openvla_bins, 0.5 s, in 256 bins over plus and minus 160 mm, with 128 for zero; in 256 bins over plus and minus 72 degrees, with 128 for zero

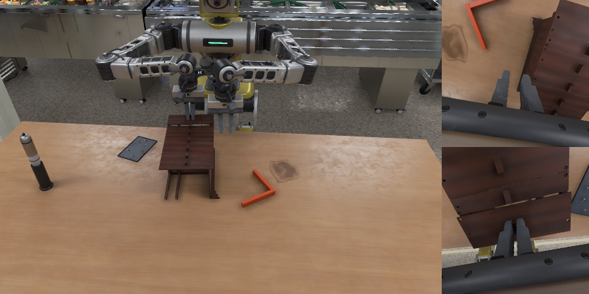R -114 -116 1321, 1 79 61, -100 2 0, 7. L 17 -61 1174, 3 80 60, -100 3 1, 20. Base. Camera 888, -1 -79 -61

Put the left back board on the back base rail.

128 133 132 128 128 128 48 128 128 128 128 128 128 45 128 128 128
